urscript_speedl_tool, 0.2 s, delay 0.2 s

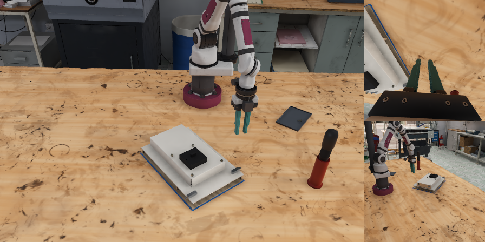R 212 734 937, -1 100 -7, 98 2 20, 19. Camera 815, 0 60 80, 100 0 0

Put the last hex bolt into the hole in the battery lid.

speedl(in_tool([0.013, 0.174, 0.017, -0.01, 0.05, -0.70]), a=5)
rq_move(193)
